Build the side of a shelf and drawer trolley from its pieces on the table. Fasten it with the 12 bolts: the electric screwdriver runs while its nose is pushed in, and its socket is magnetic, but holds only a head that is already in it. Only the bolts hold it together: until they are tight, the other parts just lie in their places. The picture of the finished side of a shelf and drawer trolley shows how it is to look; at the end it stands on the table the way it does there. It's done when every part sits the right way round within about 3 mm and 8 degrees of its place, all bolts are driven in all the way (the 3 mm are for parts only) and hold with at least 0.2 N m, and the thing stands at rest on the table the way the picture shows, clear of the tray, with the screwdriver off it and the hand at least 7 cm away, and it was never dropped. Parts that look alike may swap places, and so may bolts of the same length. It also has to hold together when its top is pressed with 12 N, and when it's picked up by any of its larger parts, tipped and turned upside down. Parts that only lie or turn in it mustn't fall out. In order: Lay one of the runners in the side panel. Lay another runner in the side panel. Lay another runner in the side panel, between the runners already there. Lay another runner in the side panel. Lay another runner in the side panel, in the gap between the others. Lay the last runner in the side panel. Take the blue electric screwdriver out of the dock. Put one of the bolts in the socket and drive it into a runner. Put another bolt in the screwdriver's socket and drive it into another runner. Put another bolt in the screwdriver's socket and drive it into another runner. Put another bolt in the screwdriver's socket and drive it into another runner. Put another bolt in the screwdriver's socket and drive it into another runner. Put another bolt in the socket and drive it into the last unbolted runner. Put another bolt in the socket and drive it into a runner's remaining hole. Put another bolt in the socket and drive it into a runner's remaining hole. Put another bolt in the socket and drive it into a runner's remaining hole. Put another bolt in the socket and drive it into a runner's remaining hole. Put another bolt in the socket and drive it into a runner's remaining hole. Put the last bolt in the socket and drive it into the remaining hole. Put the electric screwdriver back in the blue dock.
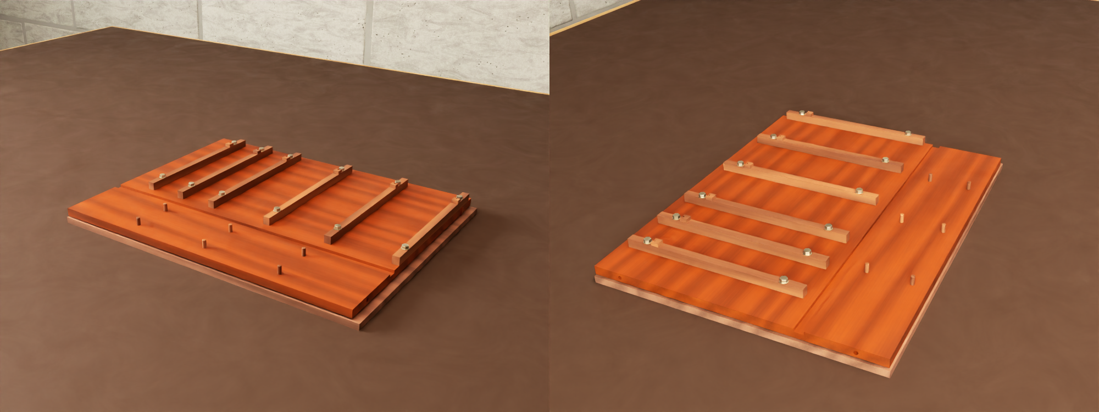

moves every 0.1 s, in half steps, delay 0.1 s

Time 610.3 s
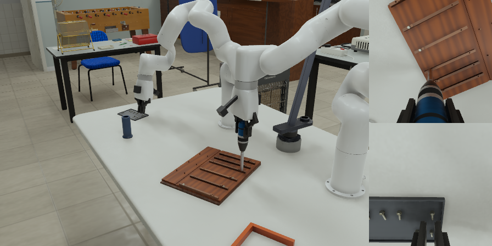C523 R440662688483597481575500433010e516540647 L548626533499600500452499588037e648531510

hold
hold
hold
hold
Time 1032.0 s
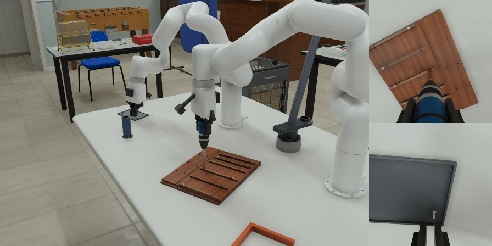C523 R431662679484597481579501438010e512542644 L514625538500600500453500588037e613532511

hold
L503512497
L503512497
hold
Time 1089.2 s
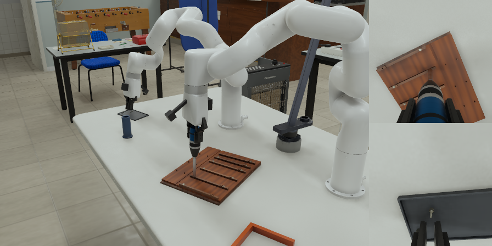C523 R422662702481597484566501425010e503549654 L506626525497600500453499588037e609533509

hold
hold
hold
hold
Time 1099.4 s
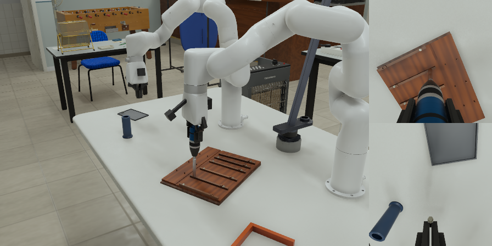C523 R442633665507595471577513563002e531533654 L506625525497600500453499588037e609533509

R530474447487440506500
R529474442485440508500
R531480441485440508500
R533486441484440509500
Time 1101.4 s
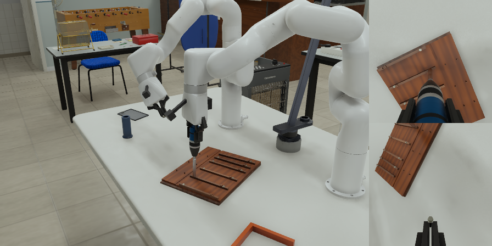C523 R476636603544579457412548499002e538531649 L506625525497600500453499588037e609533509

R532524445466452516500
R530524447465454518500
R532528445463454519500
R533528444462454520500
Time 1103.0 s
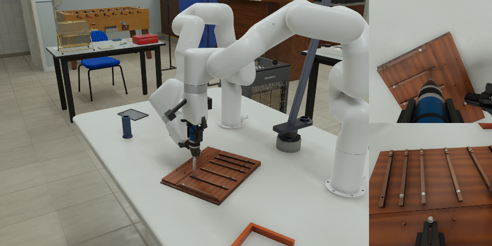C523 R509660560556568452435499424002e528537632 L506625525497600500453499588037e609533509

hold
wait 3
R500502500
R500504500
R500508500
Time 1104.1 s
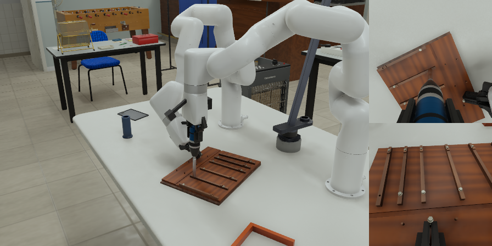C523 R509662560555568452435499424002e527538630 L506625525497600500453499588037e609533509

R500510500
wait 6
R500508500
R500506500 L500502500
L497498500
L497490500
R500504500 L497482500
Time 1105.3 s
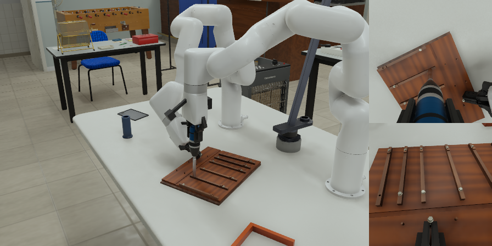C523 R509662560556568452435499424002e527538630 L506625525498600500453499588037e609533509

L498464501
R500506500 L496444501
L498454501
L500476500
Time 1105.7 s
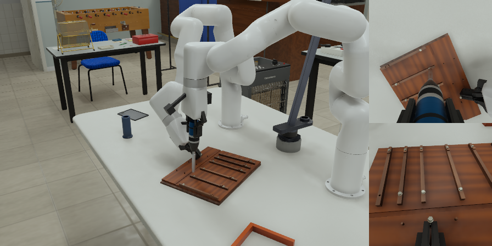C523 R509662560556568452435499424002e527538630 L505618525497600500453499588037e611532510

hold
hold
hold
hold
hold
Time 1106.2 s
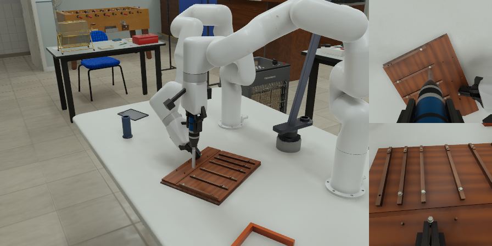C523 R509662560556568452435499424002e527538630 L505616525497600500453499588037e611532510

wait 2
R500500500 L498494501
R498482501 L495478504
R493456498499500498500 L492456509
R473432494495500494500 L490430516
R455428492490500485500 L487418522500500497500
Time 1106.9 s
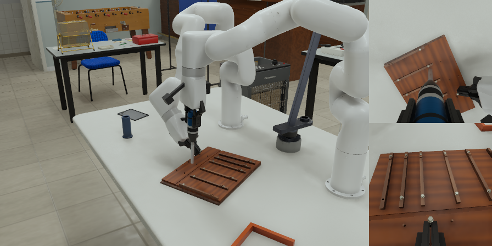C523 R508656559556567451435499424002e529536632 L504610527497600500453499588037e611532510

R430436490483500480500 L483410526
R417452491480498475500 L480416531
R413458489479500473500 L470426548
R420460485479500476500 L465444563500500497500
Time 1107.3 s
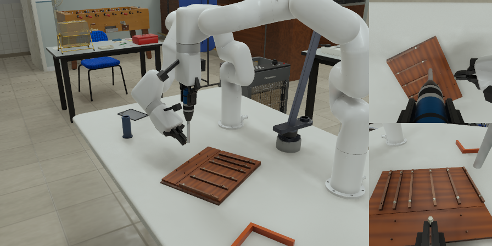C523 R493643557564552444435500424002e523538633 L500592533498600500452499588037e608533510

R441470488484500482500 L459470571
R461482492488500486500 L455488569
R480492496 L460508567
R494498500497500497500 L467520559
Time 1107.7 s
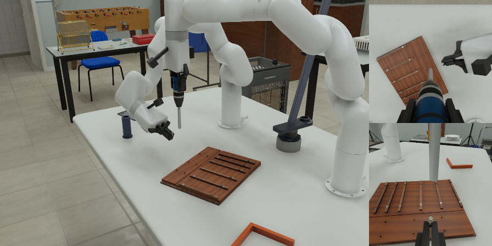C523 R482638555569539439434499425002e512545632 L492587547500600500452500588037e594540514

R499498498 L478524538
R500500500 L486520518
L492510507
L498504501502500499500
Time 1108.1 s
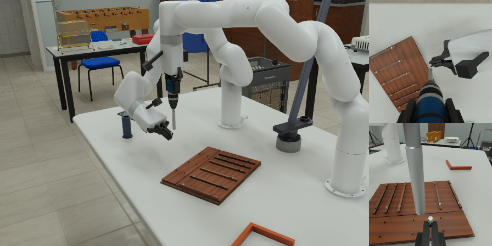C523 R482637555570538439434499425002e511546632 L488592555499600500452500588037e587545518

L500498500
hold
hold
hold
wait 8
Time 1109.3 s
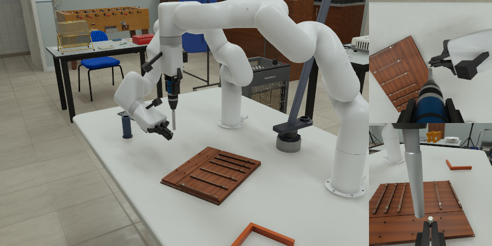C523 R482637555570538439434499425002e511546632 L488592555500600501452499588037e587545518

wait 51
L497498497
L491498492498500501500
L488500489
L491500492
R500498500
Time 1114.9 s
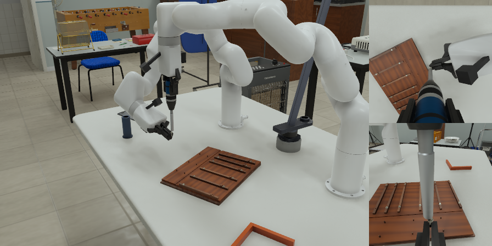C523 R482637555570538439434499425002e511546632 L486593553499600500452500588037e586546518

L499500498
hold
hold
hold
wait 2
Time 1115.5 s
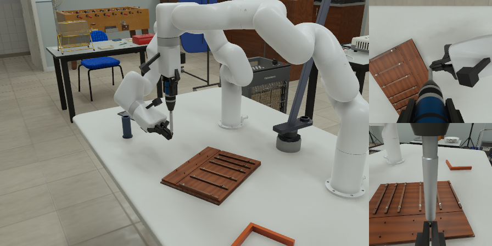C523 R482637555570538439434499425002e511546632 L485593553499600500452500588037e585547518

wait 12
L498498501
L496498501
L494498500500500497500
hold
hold
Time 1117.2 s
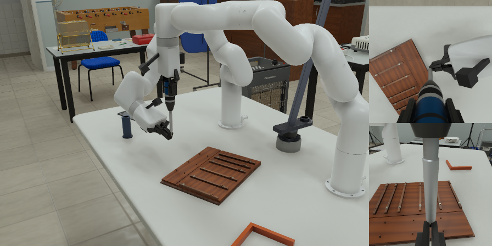C523 R482637555570538439434499425002e511546632 L485593553500600500452500588037e584548518

hold
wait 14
L503498500
hold
hold
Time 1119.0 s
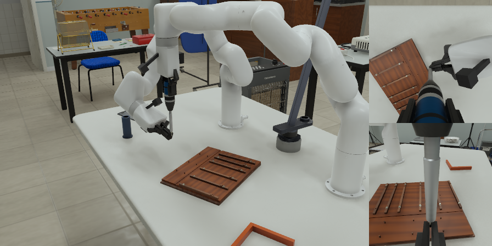C523 R482637555570538439434499425002e511546632 L485593553501600500452500588037e584548518

hold
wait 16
L500500500
hold
L502502499
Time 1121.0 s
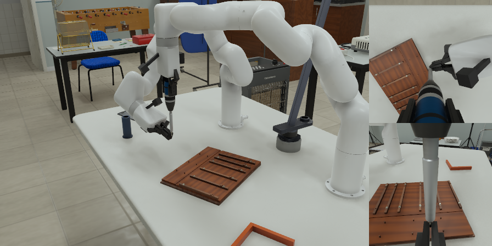C523 R482637555570538439434499425002e511546632 L485593553501600500452500588037e584548518

L500500500500504500500
L500500500500518500500
L501500502500530500500
L502498499500536500500
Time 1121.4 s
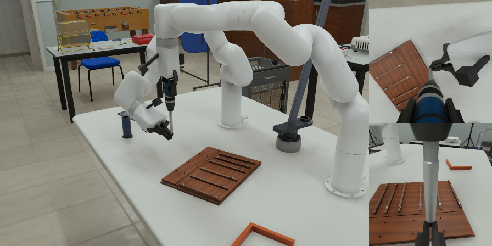C523 R482637555570538439434499425002e511546632 L485594553500600500460500592037e584548518

L500498500500538500500
L500498500500538500500
L500498500500538500500
L500498500500538500500
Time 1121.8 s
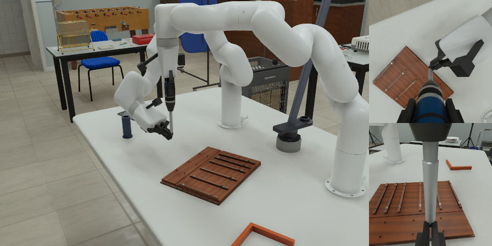C523 R482637555570538439434499425002e511546632 L485594553500600500487500599037e584548518

L500498500500538500500
L500498500500538500500
L500498500500540500500
L500498500500538500500
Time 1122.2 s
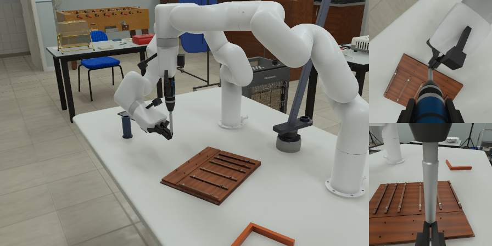C523 R482637555570538439434499425002e511546632 L485594553500600500516500599037e584548517

L500498500500538500500
L500498500500538500500
L500498500500538500500
L498498501500538500500
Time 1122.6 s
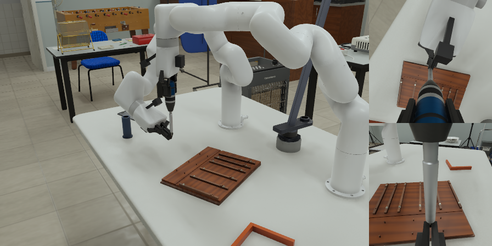C523 R482637555570538439434499425002e511546632 L485594553500600500543500590037e583548516

L500498500502534499500
L500498500502520499500
hold
hold
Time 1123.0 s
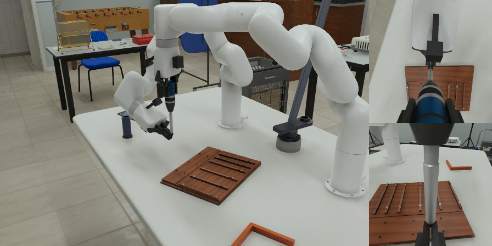C523 R482637555570538439434499424002e511546632 L485594553501600500560500580037e583548516

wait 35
L500498500
hold
hold
hold
hold
hold
hold
hold
hold
R500502500500500500514
R500502500500500500504
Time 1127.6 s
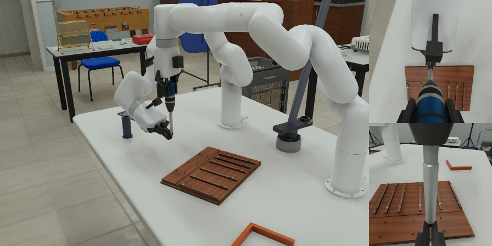C523 R482637555570538439434499424002e511546632 L485594553501600500560500580037e582549516

hold
hold
hold
hold
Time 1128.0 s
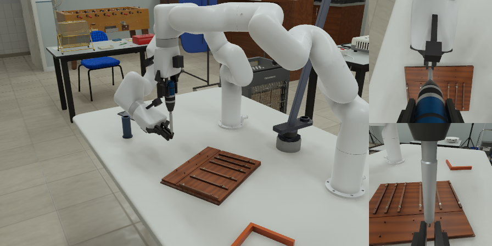C523 R482637555570538439434499424010e511546632 L485594553501600500560499580037e582549516

hold
hold
hold
hold
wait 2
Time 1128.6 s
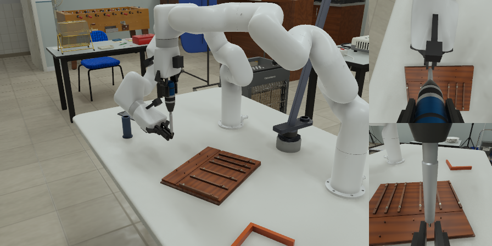C523 R482637555570538439434499424010e511546632 L485594553501600500560499580037e582549516

hold
hold
hold
hold
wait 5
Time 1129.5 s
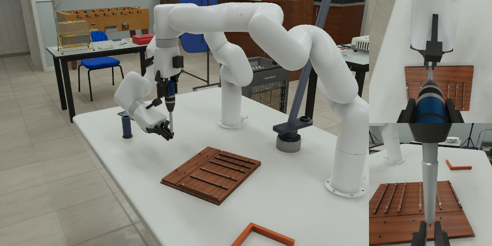C523 R482637555570538439434499424010e511546632 L485594553501600500560499580037e582549516

hold
hold
hold
hold
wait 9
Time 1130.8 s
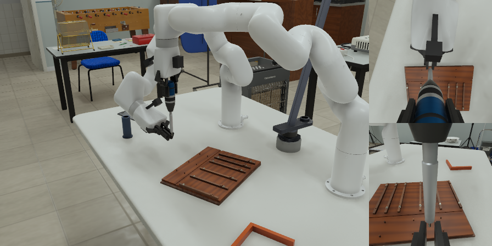C523 R482637555570538439434499424010e511546632 L485594553501600500560499580037e582549516

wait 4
R498498501
R485492513
R467484529503502500500
R454480548516508494500
R457480557529514485500 L502498499500498500500
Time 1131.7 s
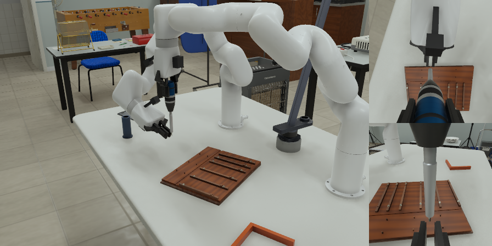C523 R479636558569539439434500425010e510546633 L485594553501600500560499580037e582549516

R459484560539522481500 L505500493500484500500
R464490561547526477500 L508500485498466501500
R471490561548528476500 L514502474498448501500
R473488564548532476500 L520506469500434500500
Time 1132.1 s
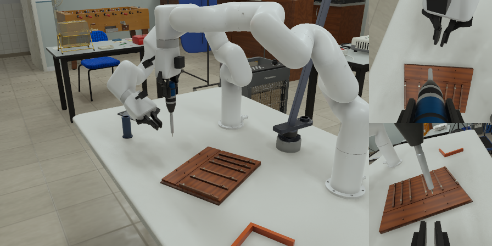C523 R470632571566546440426528439010e512544636 L486594551501600500550500587037e584547515

R472484565547534477500 L522510465502426499500
R474486561547534477500 L522510465500424500500
R475486559547534477500 L527512461500430500500
R475484559545536479500 L531512451500436500500
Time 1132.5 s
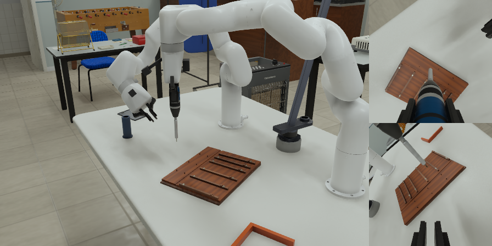C523 R464630584560555442422558474010e516541640 L490597544501600500499500600037e592541513

R472486562544540480500 L541516435500444500500
R472488559541540480500 L548516428500458500500
R472490559540540478500 L553520421500472500500
R469490559539542481500 L552522411500482500500
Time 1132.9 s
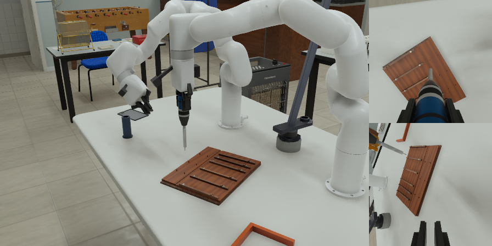C523 R459627597554564445432571517010e519538642 L498600532500600500460500592037e603535510

R469494562539544481500 L554520410
R468498563539546481500 L555518414
R471500563537548481500 L555518411
R474498558534548484500 L550520408
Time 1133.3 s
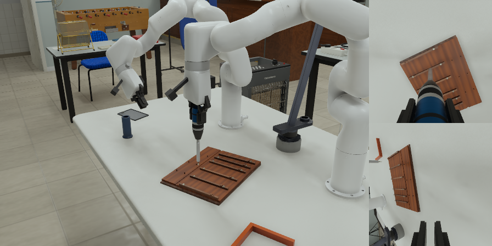C523 R452626611546572449455569557010e520537644 L510605513500600500453500588037e616531508

R472500559534550484500 L544530416
R472500559534550484500 L535544437
R473500564532550485500 L521548466
R472500568531552486500 L508538485
